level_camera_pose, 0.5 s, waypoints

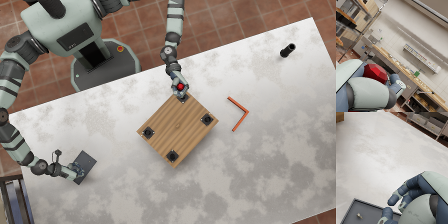R -428 1354 -64, 35 88 34, 66 3 -75, 0, tips 15 31 91, 15 49 92, 5 36 62, -8 34 56. L 25 1039 211, -37 -8 -93, -93 9 36, 0, tips 30 -53 86, 16 -29 60, 5 -28 59, -7 -25 56. Base. Camera 1418, 0 99 15, 100 0 0
R393839234535588534566503425000t500500500i500500500m500500500r500500500 L506760303463492407407509536000t500500500i500500500m500500500r500500500 B500500500

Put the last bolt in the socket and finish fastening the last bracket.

R392846234535588533566503425000i500499500r500499499 Lt498498499i502491486m500490489r499490488
